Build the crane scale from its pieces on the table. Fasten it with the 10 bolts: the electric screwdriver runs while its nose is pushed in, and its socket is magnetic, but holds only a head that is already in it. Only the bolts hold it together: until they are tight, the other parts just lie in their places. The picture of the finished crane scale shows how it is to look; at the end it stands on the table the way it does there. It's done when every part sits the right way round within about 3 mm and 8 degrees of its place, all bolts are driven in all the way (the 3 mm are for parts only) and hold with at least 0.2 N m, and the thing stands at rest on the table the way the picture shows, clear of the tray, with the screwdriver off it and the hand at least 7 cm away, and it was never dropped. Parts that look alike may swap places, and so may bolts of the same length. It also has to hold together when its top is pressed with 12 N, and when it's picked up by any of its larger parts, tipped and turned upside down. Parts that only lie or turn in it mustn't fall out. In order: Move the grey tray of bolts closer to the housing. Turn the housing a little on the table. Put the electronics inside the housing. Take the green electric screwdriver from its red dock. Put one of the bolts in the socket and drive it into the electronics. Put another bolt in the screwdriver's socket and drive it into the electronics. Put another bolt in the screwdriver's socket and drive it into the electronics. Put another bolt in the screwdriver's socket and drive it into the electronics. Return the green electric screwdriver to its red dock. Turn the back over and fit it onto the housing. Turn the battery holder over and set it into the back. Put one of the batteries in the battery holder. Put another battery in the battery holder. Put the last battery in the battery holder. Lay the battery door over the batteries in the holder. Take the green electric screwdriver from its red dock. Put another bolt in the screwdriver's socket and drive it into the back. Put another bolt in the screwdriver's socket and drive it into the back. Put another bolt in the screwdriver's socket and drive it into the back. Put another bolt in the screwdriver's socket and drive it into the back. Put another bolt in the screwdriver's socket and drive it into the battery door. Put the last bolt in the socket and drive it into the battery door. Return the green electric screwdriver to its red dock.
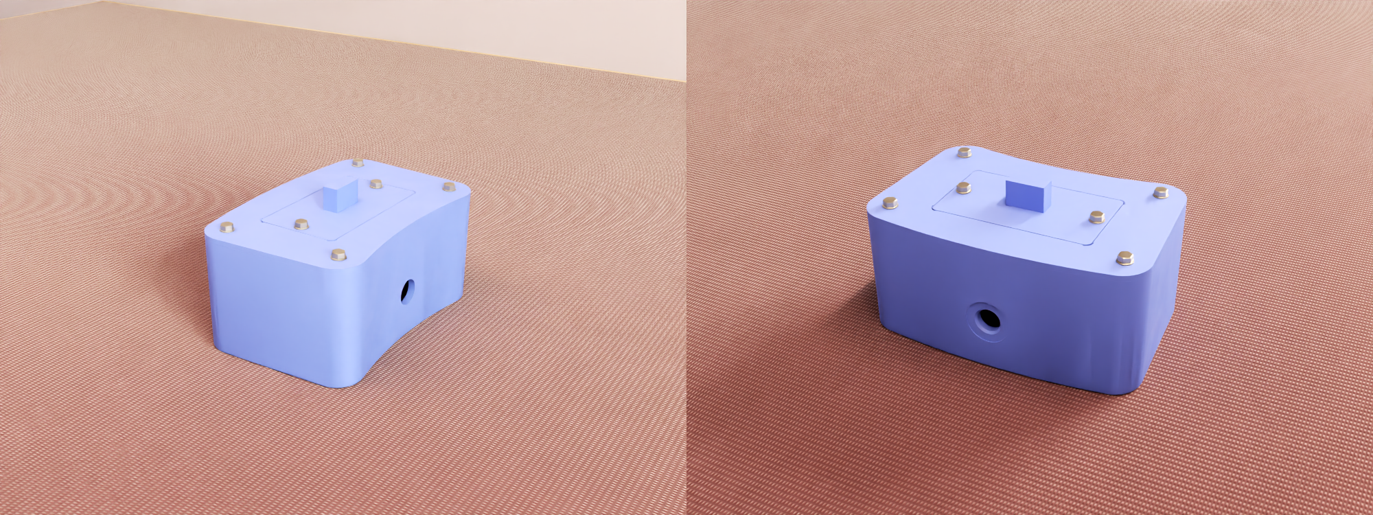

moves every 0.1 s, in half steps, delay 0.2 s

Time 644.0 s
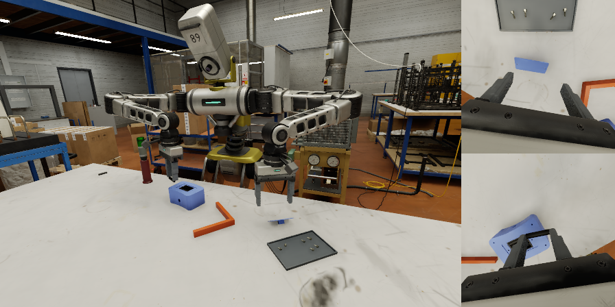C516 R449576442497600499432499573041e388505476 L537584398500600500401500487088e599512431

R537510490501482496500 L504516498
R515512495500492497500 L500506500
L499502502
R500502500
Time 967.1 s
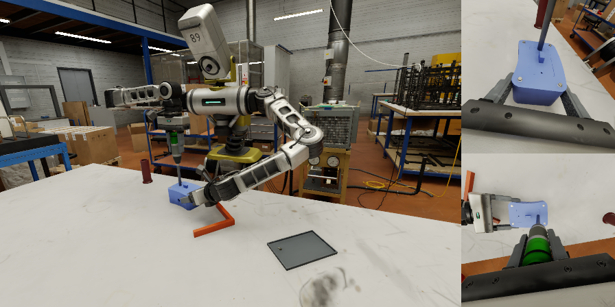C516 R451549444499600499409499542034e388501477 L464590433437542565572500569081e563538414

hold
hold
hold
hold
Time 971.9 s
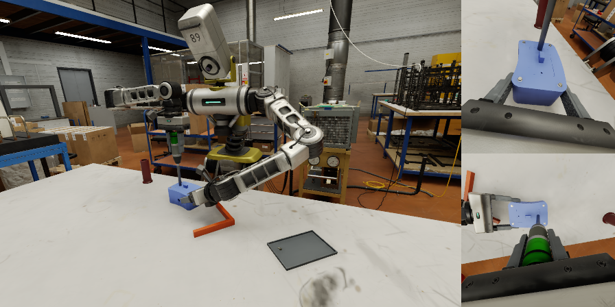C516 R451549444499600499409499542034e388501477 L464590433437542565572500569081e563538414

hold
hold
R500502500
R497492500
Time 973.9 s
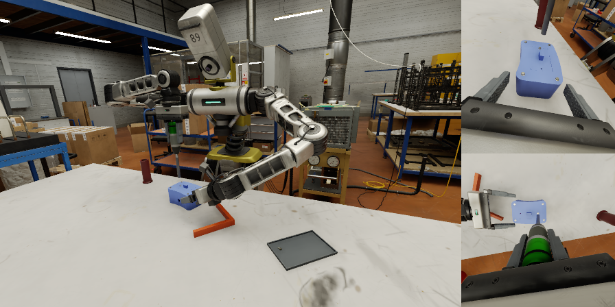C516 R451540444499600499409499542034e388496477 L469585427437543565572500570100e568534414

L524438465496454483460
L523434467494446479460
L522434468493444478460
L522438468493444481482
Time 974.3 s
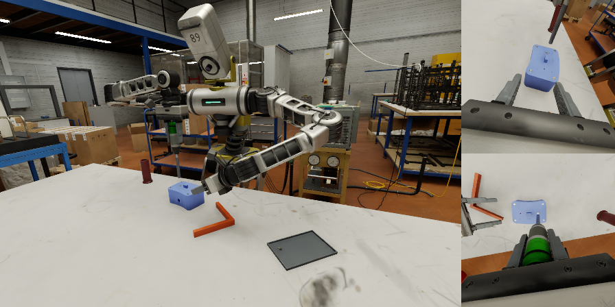C516 R451540444499600499409499542034e388496477 L475573419427552545550496586043e582521418

L522442468494446482500
L523448467496446480500
L527452462497446479500
L538462456500442479500
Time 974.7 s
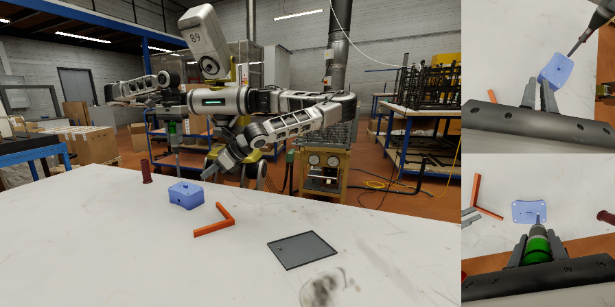C516 R451540444499600499409499542034e388496477 L480560413424564511512497599010e591510423

L548472449503440479500e512476513
L555486444505438478500
L562496443508438478500
L566504441513438479500
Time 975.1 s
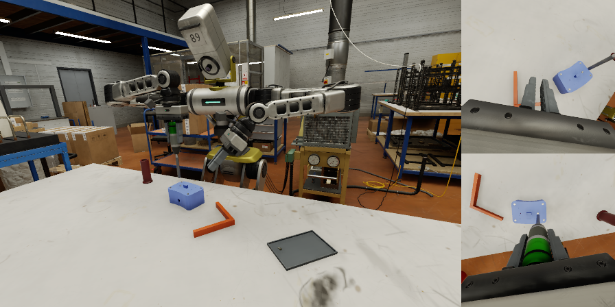C516 R451540444499600499409499542034e388496477 L489552403437576481470499595010e594505426

L569502441514438480500
L568502442514440483500
L566504444517440486500
L564510447519440487500
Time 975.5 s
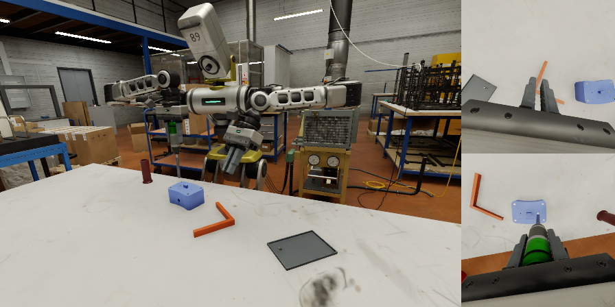C516 R451540444499600499409499542034e388496477 L503552390462586465431499572010e594504426

L560516451520440488500e483488486
L552530460521440491500
L545542465522440495500
L538558474524440499500
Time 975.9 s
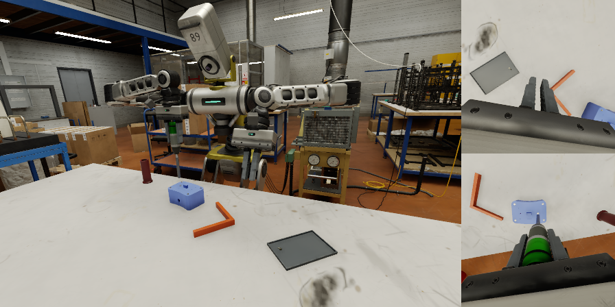C516 R451540444499600499409499542034e388496477 L516555379486593466406498535010e591502423

L530568483524440502500
L527574486523440504500
L526576488523440504500
L526576485523440504500
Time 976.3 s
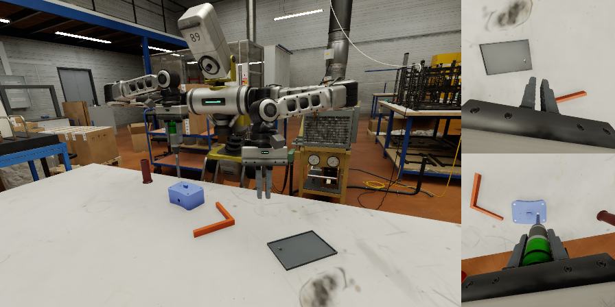C516 R451540444499600499409499542034e388496477 L524568374498598480401496490010e587505419

L524574487520442504500
L520568488516454503500e480516486
L514560493512468502500
L507544495506482502500
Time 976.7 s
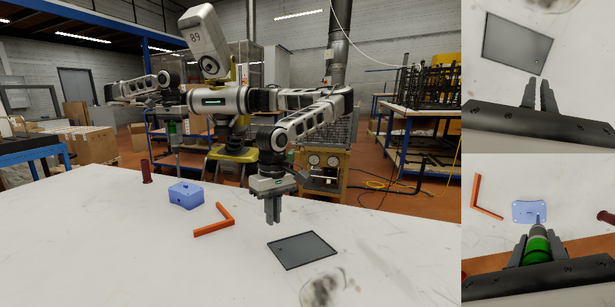C516 R451540444499600499409499542034e388496477 L529584371500600496414498448010e582510416

L504530498
L501516498
L500506500
hold
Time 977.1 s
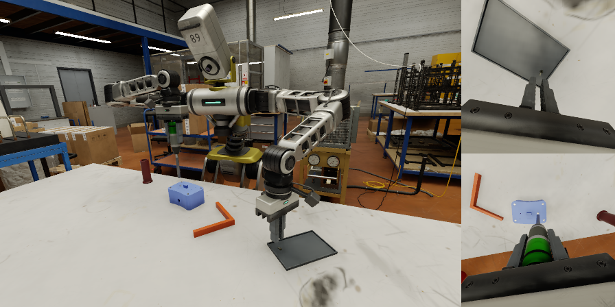C516 R451540444499600499409499542034e388496477 L530593370500600500421500439010e581512415

hold
hold
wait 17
L500502500500502500503
L500506497501508498503
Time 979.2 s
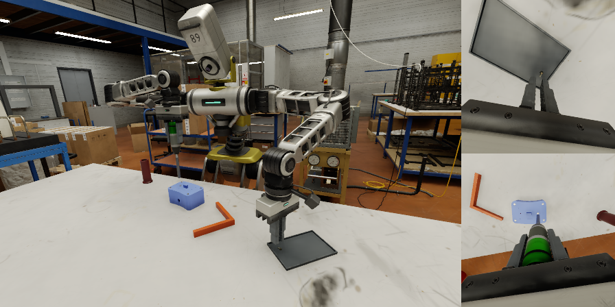C516 R451540444499600499409499542034e388496477 L530593370500600500421500439010e581512415

L500512494501512498496
L498520496498514499500
L500522497498510499500
L501516498500506500500
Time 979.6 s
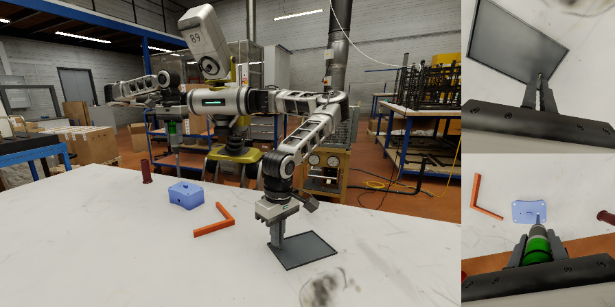C516 R451540444499600499409499542034e388496477 L530596370500600500416500445008e579513415

L500510500
hold
L500508500500500500492
hold
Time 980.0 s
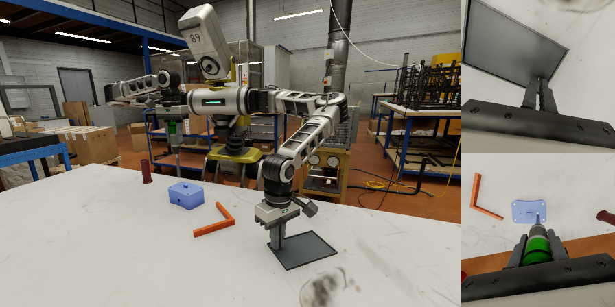C516 R451540444499600499409499542034e388496477 L530598370500600500415500448008e579514414

hold
hold
L500502500
hold
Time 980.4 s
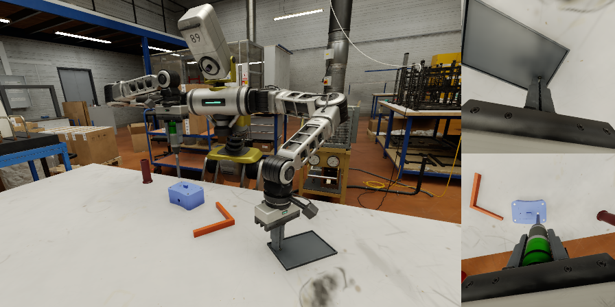C516 R451540444499600499409499542034e388496477 L530598370500600500415500448002e579514414

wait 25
L500494500
L498484499
L497468500498504499500
L496454505496508499500
L489446509488522498500
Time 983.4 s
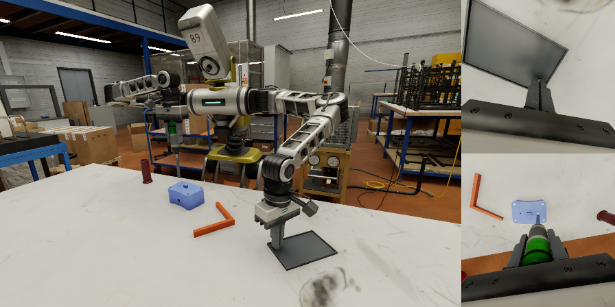C516 R451540444499600499409499542034e388496477 L530595370501600500414500449002e579513415

L481444513483536496500
L474448518478548495500
L468450522475554495500
L465452523473556495500e518480513
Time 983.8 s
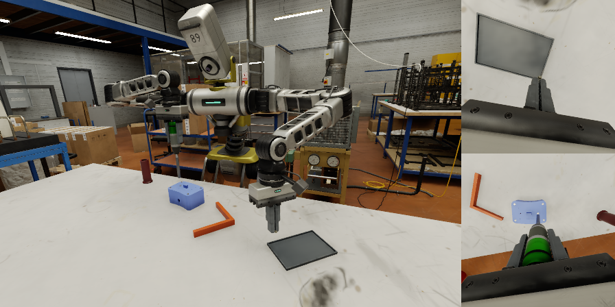C516 R451540444499600499409499542034e388496477 L526583372501599488404498471002e584509417

L462450523471556497500
L464450524474556499500
L462448523473556504500
L462446523474556509500
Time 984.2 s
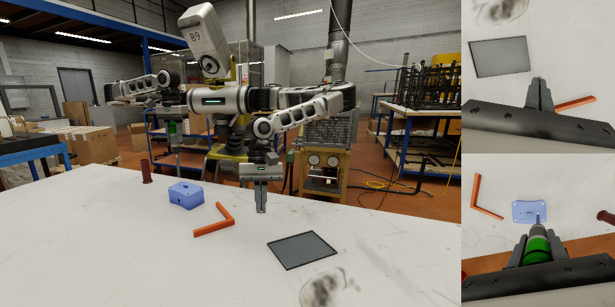C516 R451540444499600499409499542034e388496477 L519572377495595468401499513002e588506420

L461448524476556513500
L460452526477556515500
L458456527477556515500
L457466529477556515500
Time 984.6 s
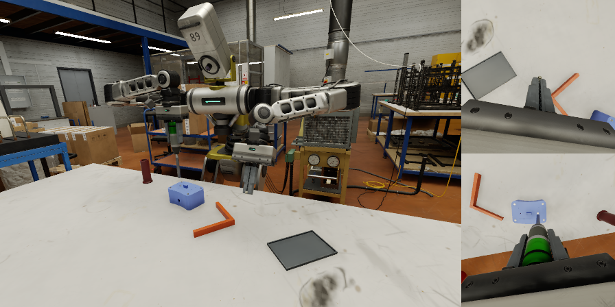C516 R451540444499600499409499542034e388496477 L510561383471586458415497552002e595506426

L457480535480556517500
L458496537483556523500
L458508537486556525500
R504498495 L462520536491552523500
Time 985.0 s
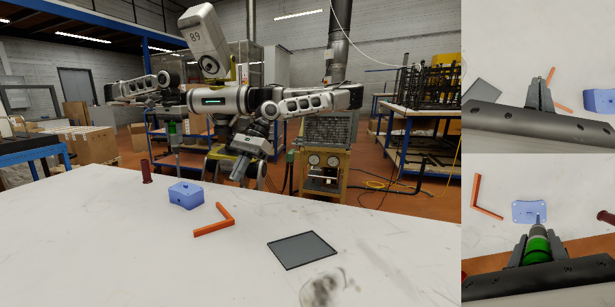C516 R451540444499600499409499542034e388496477 L501557390444574464444498583002e600507432

R510496488 L466528534493548523500
R517496483 L467530532493544520500
R526494475 L473528529494540519500
R533492468 L475526526496536517500
